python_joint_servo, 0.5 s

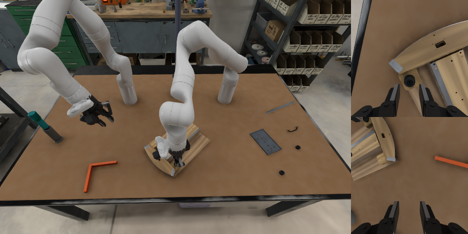R joints -28 19 -19 103 -12 66 38, 430 -330 231, -6 30 -95, 38 -88 -30, 33. L joints 54 56 44 65 -38 72 -122, 560 -22 105, 0 0 -100, -94 -33 0, 31. Camera 879 -33 772, -65 1 -76, 2 100 0
right.servo_j([-0.486, 0.335, -0.326, 1.790, -0.205, 1.150, 0.661])
right.gripper.move(0.033)
left.servo_j([0.948, 0.986, 0.776, 1.140, -0.665, 1.263, -2.121])
left.gripper.move(0.031)

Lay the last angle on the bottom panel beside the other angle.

left.servo_j([0.955, 0.938, 0.786, 1.174, -0.644, 1.278, -2.110])
